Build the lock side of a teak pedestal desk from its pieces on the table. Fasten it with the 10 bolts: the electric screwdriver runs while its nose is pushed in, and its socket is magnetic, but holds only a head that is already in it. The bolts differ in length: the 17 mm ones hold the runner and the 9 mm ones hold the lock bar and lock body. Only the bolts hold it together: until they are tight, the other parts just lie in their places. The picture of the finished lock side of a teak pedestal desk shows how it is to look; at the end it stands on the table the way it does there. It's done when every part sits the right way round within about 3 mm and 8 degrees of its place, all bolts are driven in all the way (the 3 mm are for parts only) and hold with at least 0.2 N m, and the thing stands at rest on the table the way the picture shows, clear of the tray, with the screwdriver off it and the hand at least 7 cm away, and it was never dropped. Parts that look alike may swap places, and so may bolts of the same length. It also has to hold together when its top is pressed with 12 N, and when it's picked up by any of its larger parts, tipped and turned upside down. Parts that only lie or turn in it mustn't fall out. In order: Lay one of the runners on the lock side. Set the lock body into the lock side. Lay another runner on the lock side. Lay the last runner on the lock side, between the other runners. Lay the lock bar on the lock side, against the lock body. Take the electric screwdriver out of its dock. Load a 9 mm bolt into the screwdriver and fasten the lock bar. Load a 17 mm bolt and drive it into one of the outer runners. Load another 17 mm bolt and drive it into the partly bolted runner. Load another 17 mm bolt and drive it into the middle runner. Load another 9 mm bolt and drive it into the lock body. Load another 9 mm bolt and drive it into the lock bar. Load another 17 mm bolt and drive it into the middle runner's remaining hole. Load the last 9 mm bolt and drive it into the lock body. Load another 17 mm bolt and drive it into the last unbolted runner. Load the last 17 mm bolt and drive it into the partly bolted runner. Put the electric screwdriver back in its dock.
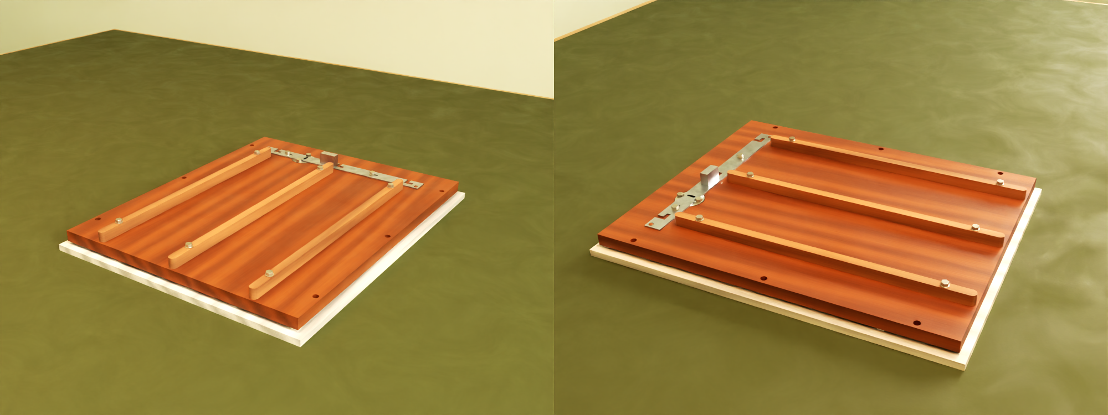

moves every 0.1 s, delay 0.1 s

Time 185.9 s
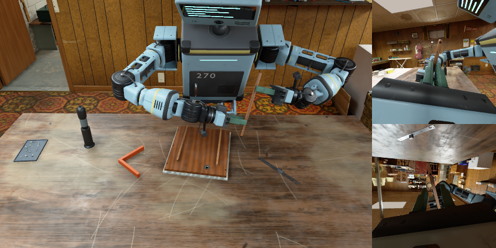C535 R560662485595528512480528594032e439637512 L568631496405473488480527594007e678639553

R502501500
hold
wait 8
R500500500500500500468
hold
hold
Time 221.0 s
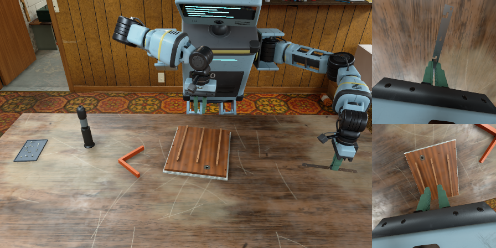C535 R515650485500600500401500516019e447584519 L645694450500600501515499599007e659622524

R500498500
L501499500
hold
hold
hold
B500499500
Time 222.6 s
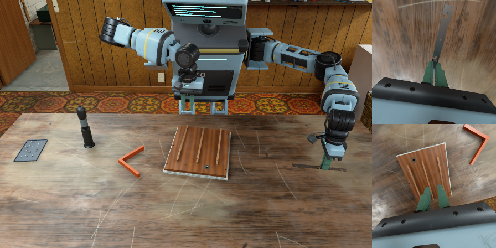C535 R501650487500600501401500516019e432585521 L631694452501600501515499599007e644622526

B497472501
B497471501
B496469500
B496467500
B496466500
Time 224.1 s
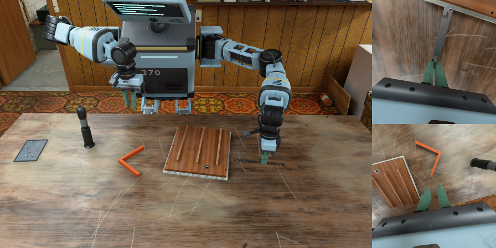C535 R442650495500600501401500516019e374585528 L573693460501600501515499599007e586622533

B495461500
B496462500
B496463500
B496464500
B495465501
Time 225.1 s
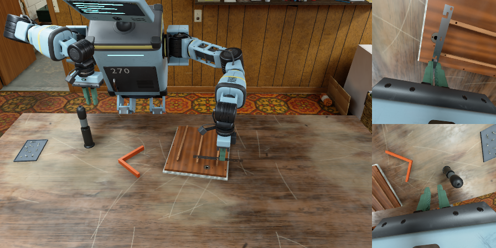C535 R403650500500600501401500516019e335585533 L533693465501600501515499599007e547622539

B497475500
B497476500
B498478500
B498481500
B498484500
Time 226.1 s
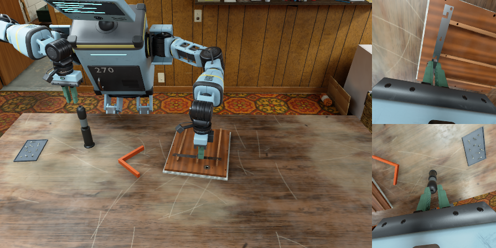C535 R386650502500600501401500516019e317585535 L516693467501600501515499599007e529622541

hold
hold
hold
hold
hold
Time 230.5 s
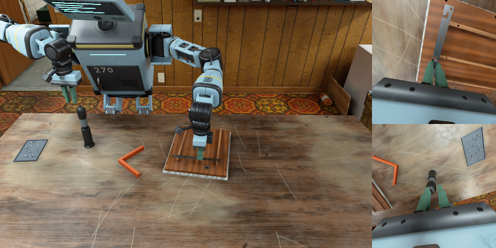C535 R385650502500600501401500516019e317585535 L516696466501600501515499599007e528624540

L501516498
L501513498
L500508499
L499504500
hold
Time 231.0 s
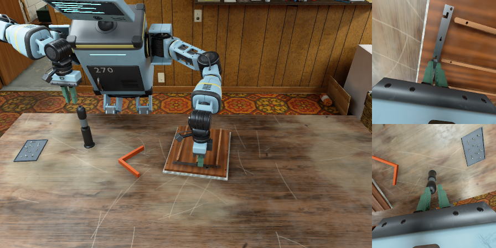C535 R385650502500600501401500516019e317585535 L516703466502600500515500599007e527627539

hold
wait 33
L500501500
hold
L500502500
L500503499
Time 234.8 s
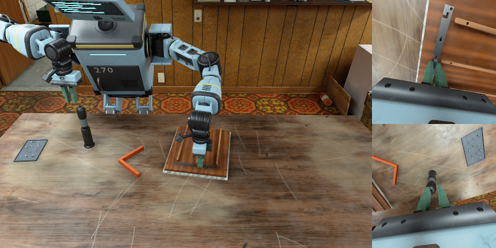C535 R385650502500600501401500516019e317585535 L516704466502600500515500599007e527627539

L500503500
L500503500
hold
L500502500
hold
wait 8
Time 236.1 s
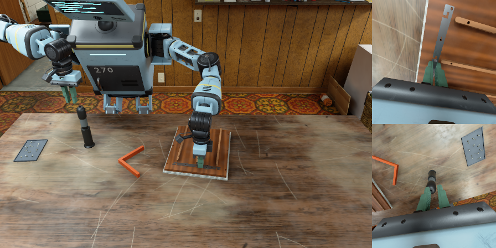C535 R385650502500600501401500516019e317585535 L516705466501600500515500599007e527628539

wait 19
L500501500500501499514
L500501500500501499511
hold
hold
hold
hold
hold
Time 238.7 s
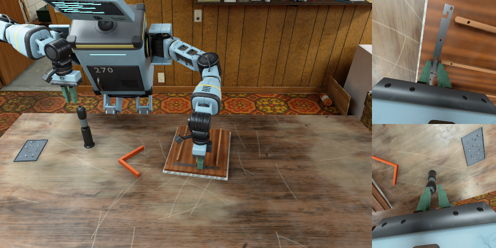C535 R385650502500600501401500516019e317585535 L516705466502600500516500599018e527628539

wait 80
R497500500500498500500 L500498500
R492500499500495500500 L500494500
R484500499500490500503 L499487500
R477500499500485500500 L499480501
R467500498500480500495 L496472502500499500505
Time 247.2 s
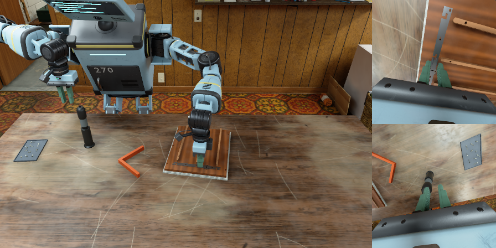C535 R379650501500600500400500501022e311587537 L516700466502600500516500599018e528625540

R456500497500474500500 L493466503
R451501496500471500500 L489461505
R453502496500471500500e468513518 L484456506500499500500e503478505
R455503496500471500500 L481453506
R454505496500469500500 L480452507501499501500
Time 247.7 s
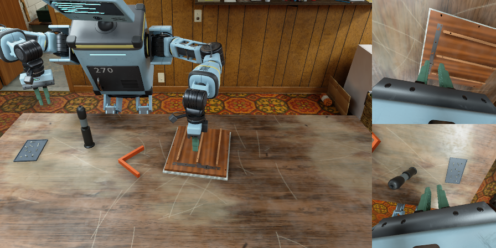C535 R354651499500600500413500451016e292595545 L509677468502600499514501599023e530615542

R456512496500468500500 L478453507501498501505
R460521496500468500503e479517515 L477456507
R468529497500469500497 L476462508500499500500
R476534498500471501500 L474469508500499500500
R480539498500471501500 L469479510501498500505e492486498
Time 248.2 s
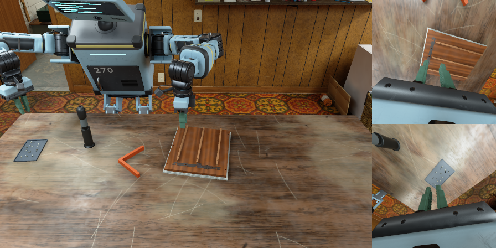C535 R335663497500600500454500411013e281605553 L496655473502600499512500599028e528605543

R481542496500470500500 L462487513
R482540497500472500500 L456493515500499500503
R484534499499477500500 L452498516500499501500
R489526500499483500503e496508504 L451500516500499501503
R492518500500488500500 L452500515500498500500e482491489
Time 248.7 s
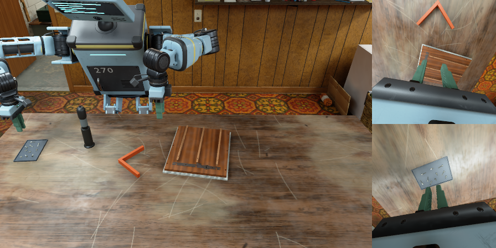C535 R326683496500600500499500400017e278614555 L472651481501600500509500600039e522601539

R496509499500493500496 L451500515500498500503
R498503499 L449499516
L451502516501499501500
L454501514e475493489
L456502514500499501505
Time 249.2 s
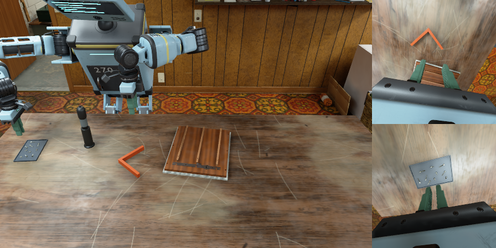C535 R324685496500600500506500400013e277615555 L443652489501600500506500600047e509597532

L453499515500498500500
L451498517500498500503
L451500517
L452500517500499501503e464493492
L451500517501498501500
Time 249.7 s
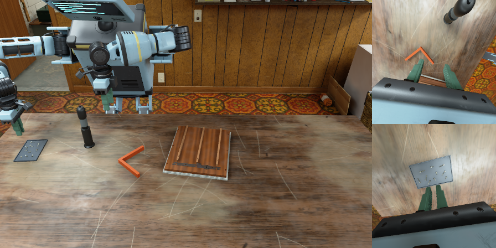C535 R324685496500600500506500400013e277614555 L419651497501600500504500600053e490593527

L453501516500498501503
L456502514
L459501514500499500500
L462501514e466497501
L470500511
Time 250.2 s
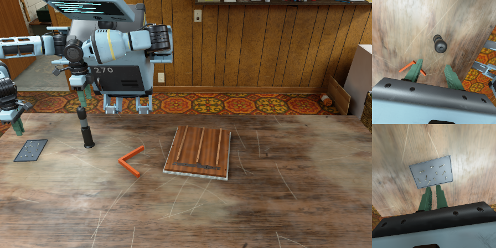C535 R324685496500600500506500400013e277614555 L394652506501600500501500600056e470592525

L480499506
L490500503500499501505
L496500501
hold
L500500500500501500497
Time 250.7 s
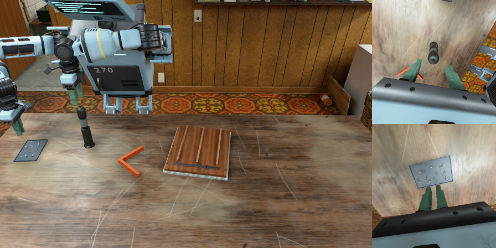C535 R325685496500600500506500400013e277614555 L390652507501600500500500600061e464592525

hold
L501500500500500500500
hold
L500500500
hold
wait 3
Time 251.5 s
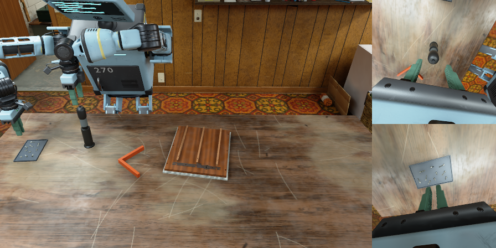C535 R324685496500600500506500400013e277614555 L390652507501600500501500600058e464592525

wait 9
L500501500
L500504500
L501509499
L501518499
L501526498
L500531499
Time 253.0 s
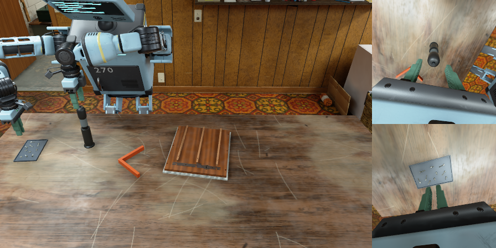C535 R324685496500600500506500400013e277614555 L390659507501600500501500600058e465596524

L500532499
L500530500
L500525500
L500522500e498508498
L500518500
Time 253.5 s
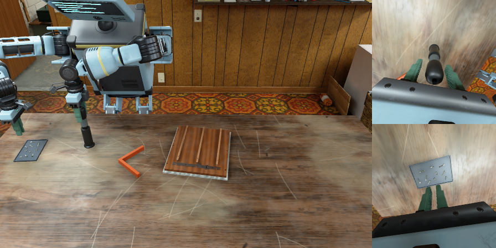C535 R324685496500600500506500400013e277615555 L390676507501600500501500600058e464603521

L500512500
L500506500
hold
hold
L500500500
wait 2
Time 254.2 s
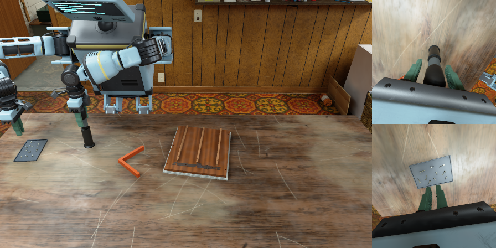C535 R324685496500600500506500400013e277615555 L390678507501600500501500600058e463604521

hold
L500500500500500500460
L500500500500500500460
L500500500500500500460
L500500500500500500463
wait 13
L500499500
L501495500
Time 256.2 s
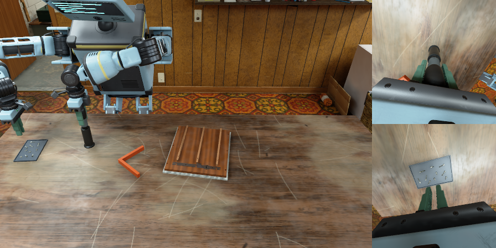C535 R324685496500600500506500400013e277615555 L390678507501600500501500600037e463604521

L501489500
R500500501 L501480500
L500473500
L499466500
L498462499
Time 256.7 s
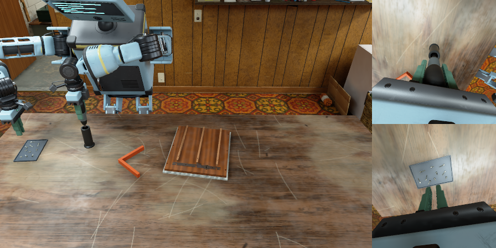C535 R324685496500600500506500400013e277615555 L391666507501600500501500600037e465599522

L498461500
L500462501
L503465500500503501500e505483507
L507470499500506503500
L514479498500512506500
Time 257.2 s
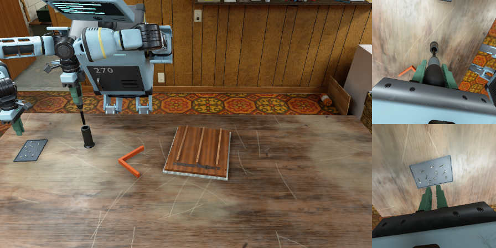C535 R324685496500600500506500400013e277615555 L391647507499600500505500600037e467591526

R501500500 L522487498499518509500
L530496498499523511500
L535500499498527513500
L537503500496529514500
L537503500494529514500e558524509
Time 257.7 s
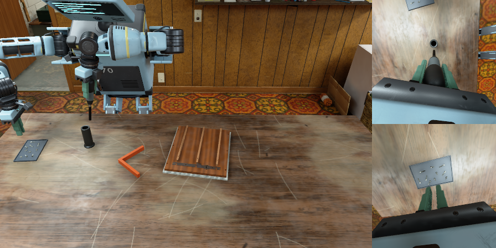C535 R325685496500600500506500400013e277615555 L408645506477597501547510587037e495599526

L536503500493528514500
L536502499492528515500
L537503499490528515500
L537502499488527515500
L536502499487526515500e541525528
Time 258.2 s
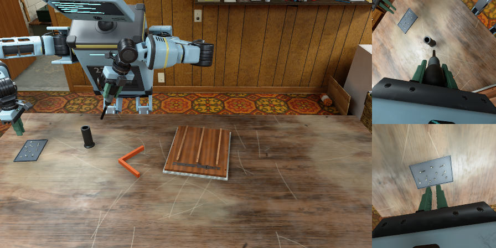C535 R325685496500600500506500400013e277615555 L428647506451587504577541549037e522615536

L536502499486525515500
L534503498485524514500
L530504498485521513500
L522505499488517511500
L513505500491512508500
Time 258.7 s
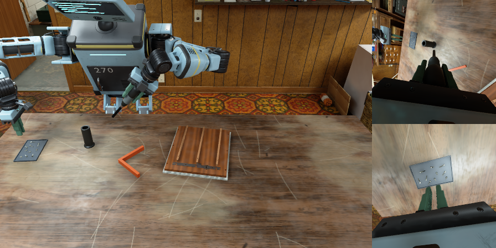C535 R325685496500600500506500400013e277615555 L445649505432573507573568500037e538627551

L505505501494507505500
L501504501
L499502501
hold
hold
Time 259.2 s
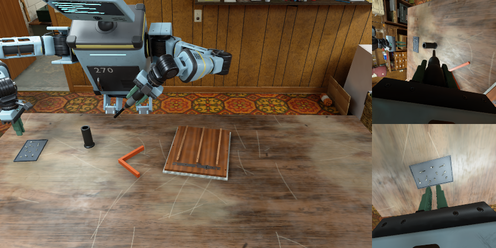C535 R325685496500600500506500400013e277615555 L446651505430571507571570494037e539629553

hold
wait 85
R500501500500498500500
R501501500500495500500
R503503500500489500500
R504505499500482500500
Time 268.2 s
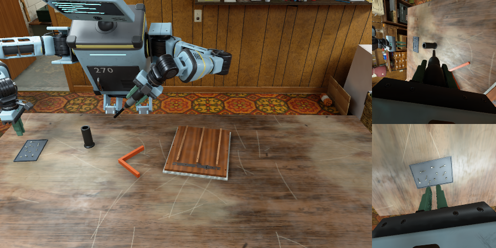C535 R325686496500600500514500401013e278615555 L446651505430571507571570494037e539629553

R505507498500474500503
R507509498500465500500
R508511498500460500495
R509511499500460500500
R509511499500461500500e505502493
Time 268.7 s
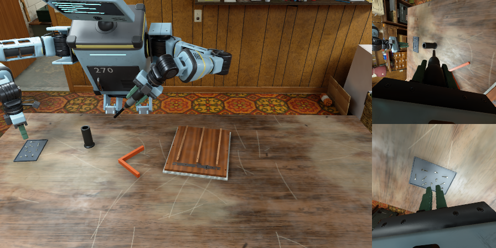C535 R330692495500600500576500435011e280618552 L446651505430571507571570494037e539629553

R509510498500461500500
R508511498500462500500
R507513498500464500500
R506513499500469500500
R505511499500478500500e504502495
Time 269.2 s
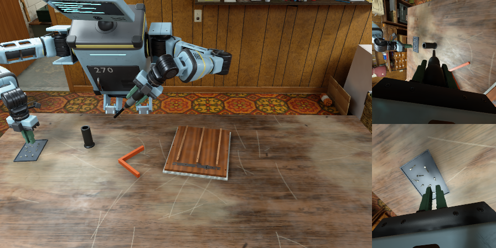C535 R333698494500600500599500490011e282620548 L446651505430571507571570494037e539629553

R503509500500487500500
R501506500
R500504500500499500500
R500502500
hold
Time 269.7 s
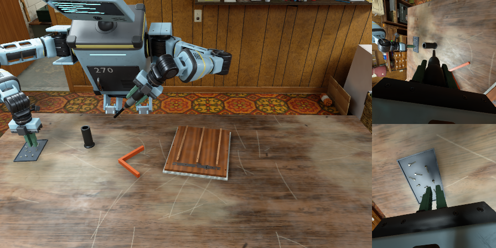C535 R334701494500600500600500501011e283621547 L446651505430571507571570494037e539629553

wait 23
R500501500
R500503500
R500505499
R500506499
R500506500
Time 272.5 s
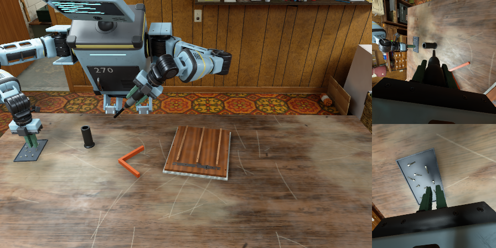C535 R334703494500600500600500501011e284622546 L446651505430571507571570494037e539629553

R500506500
R500505500
R500505500
R500506500
R500506500
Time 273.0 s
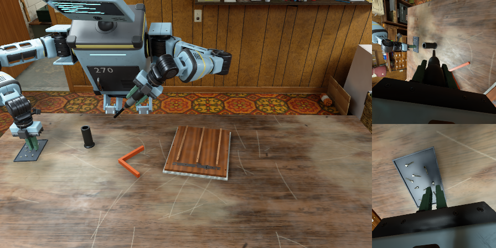C535 R334705494500600500600500501011e284623546 L446651505430571507571570494037e539629553

R500505500
R500505500
R500506499
R499506499500501500500
R499505500
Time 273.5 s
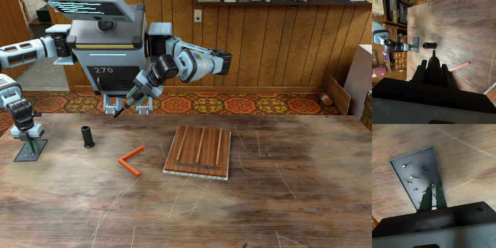C535 R334709493500600500600500501011e285625545 L446651505430571507571570494037e539629553

R500503500
R500503500
hold
hold
hold
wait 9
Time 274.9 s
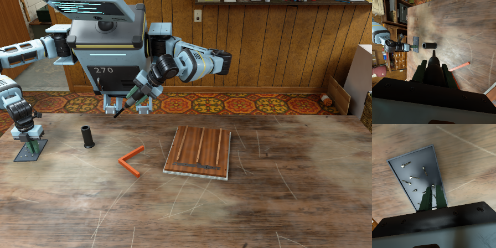C535 R334709493500600500600500501010e285625545 L446651505430571507571570494037e539629553

R501503501
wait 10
R501503501500500499490
hold
hold
hold
hold
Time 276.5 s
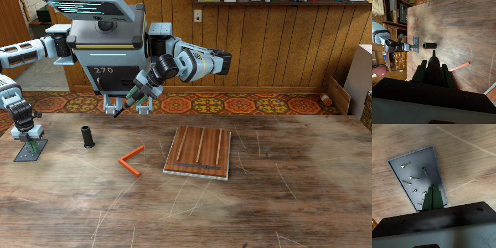C535 R334709493500600500600500501001e284625545 L446651505430571507571570494037e539629553

hold
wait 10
R500502500
R500499501
R501493501500501500500
R503486500500503499500
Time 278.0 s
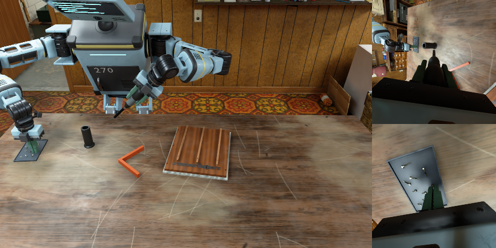C535 R334708494501600500600499500002e284625546 L446651505430571507571570494037e539629553

R506477500500507498500 L500499501
R510470502500512496500e497486504
R516463503501517494500 Le500498501
R521458504501522493500
R527460504502524492500
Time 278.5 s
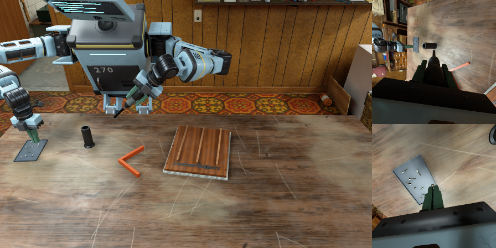C535 R343688495510599499595490469002e283616548 L446651505430571507571570494037e539628553

R532469507503525491500
R538476507503526491500
R544486508504525491500
R548493508505524491500
R548497508505523491500
